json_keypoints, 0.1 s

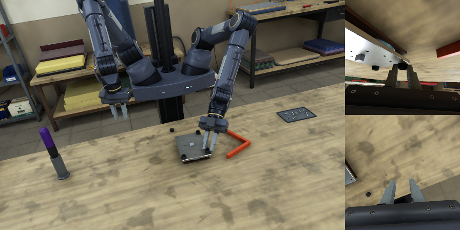R 433 -306 172, 0 1 -100, -34 -94 -1, 30. L 618 6 49, 58 -49 -65, 64 77 0, 19. Base. Camera 1398 -246 688, -85 14 -50, 23 97 -12
{"right": {"points": [433.3, -307.4, 292.0, 441.6, -282.8, 172.2, 424.4, -329.8, 171.8]}, "left": {"points": [548.0, 65.1, 127.1, 630.3, 21.5, 48.9, 605.0, -8.5, 48.9]}, "base": [0.0, 0.0, 0.000]}

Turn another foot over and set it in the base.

{"right": {"points": [433.4, -307.3, 292.0, 441.6, -282.8, 172.2, 424.4, -329.7, 171.9]}, "left": {"points": [548.4, 65.4, 124.9, 624.7, 14.7, 46.7, 611.5, -1.0, 46.7]}, "base": [0.1, 0.0, 0.000]}
